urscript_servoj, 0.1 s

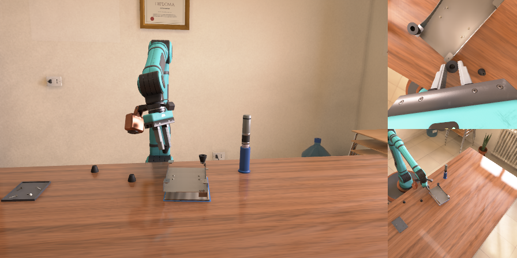R joints 34 -14 123 14 63 123, 474 -221 122, 25 9 -96, 31 -95 -1, 27. Base. Camera 1427 -801 418, -78 58 -21, 59 80 2
servoj([0.5973, -0.2526, 2.1411, 0.2489, 1.0994, 2.1389])
rq_move(192)
set_base([0.000, 0.000, 0.0000])

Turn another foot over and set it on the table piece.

servoj([0.5849, -0.2618, 2.1819, 0.3339, 1.0278, 2.1029])
rq_move(254)
set_base([0.000, 0.000, 0.0001])
